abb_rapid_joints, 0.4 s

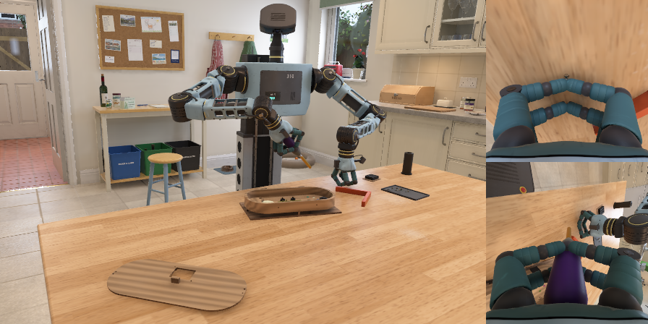R joints 53 55 -65 120 101 -64 -38, 371 -53 927, -13 67 -73, 4 74 67, 3, tips 18 -10 107, 19 9 107, -19 11 107, -19 -11 107. L joints 36 49 -66 114 51 -87 -123, 372 183 751, 0 3 -100, 100 -3 0, 0, tips 19 5 108, 19 -5 108, -19 -6 108, -19 6 108. Torso joints 683. Base. Camera 1621 -702 1228, -91 32 -25, 33 94 2
T_ROB_R: MoveAbsJ [53.4,55.4,-64.9,119.7,100.7,-63.5,-37.7], vmax, fine, tool0;
T_ROB_R: g_MoveTo 2.8;
T_ROB_R: Set_thumb [18.5,-9.6,107.0];
T_ROB_R: Set_index [18.6,9.4,106.7];
T_ROB_R: Set_middle [-18.6,10.6,107.0];
T_ROB_R: Set_ring [-18.6,-10.8,106.8];
T_ROB_L: MoveAbsJ [35.6,48.6,-66.2,113.7,50.6,-86.6,-122.8], vmax, fine, tool0;
T_ROB_L: g_MoveTo 0.0;
T_ROB_L: Set_thumb [18.6,4.8,108.1];
T_ROB_L: Set_index [18.6,-5.3,108.0];
T_ROB_L: Set_middle [-18.6,-6.4,107.6];
T_ROB_L: Set_ring [-18.6,5.9,107.6];
Set_torso [682.5];
Set_base [0.0,0.0,0.0];

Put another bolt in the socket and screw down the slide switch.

T_ROB_R: MoveAbsJ [53.4,55.4,-64.9,119.8,100.8,-63.6,-37.7], vmax, fine, tool0;
T_ROB_R: g_MoveTo 0.0;
T_ROB_R: Set_thumb [18.2,-0.7,99.6];
T_ROB_R: Set_index [19.6,-1.6,98.6];
T_ROB_R: Set_middle [-17.6,-2.3,97.0];
T_ROB_R: Set_ring [-17.6,1.4,97.0];
T_ROB_L: MoveAbsJ [35.8,48.8,-66.1,114.0,50.7,-86.9,-122.6], vmax, fine, tool0;
T_ROB_L: Set_thumb [18.6,0.8,106.2];
T_ROB_L: Set_index [18.6,-0.3,105.1];
T_ROB_L: Set_middle [-18.6,-0.2,104.2];
T_ROB_L: Set_ring [-18.6,-0.2,104.2];
Set_base [-0.1,0.1,0.0];
